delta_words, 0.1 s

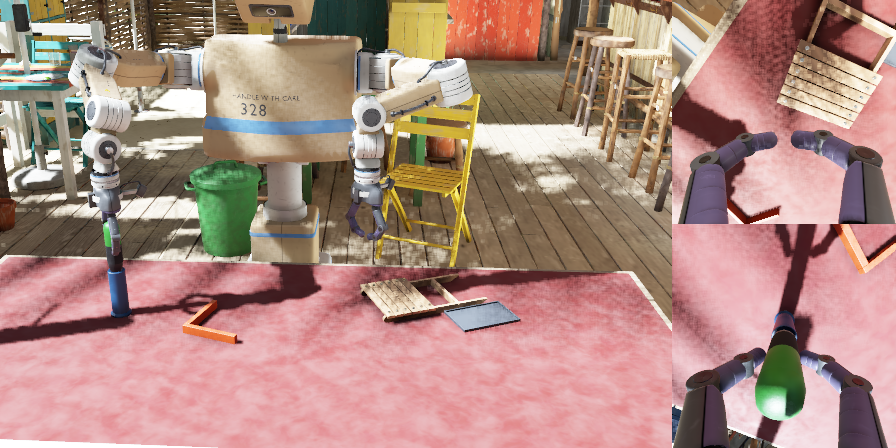R -501 657 1492, 0 100 0, 45 1 -89, 34, tips 0 -28 144, 0 23 144. L 75 677 1590, 0 100 0, 69 0 -72, 12, tips 0 15 130, 0 -14 130. Base. Camera 828, 0 37 93, 100 0 0

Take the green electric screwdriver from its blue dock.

R right 1 down 14 tipaway 0 open 14t500493502i500512503 L right 0 tipaway 0 open 1t500500500i500500500 B500500500
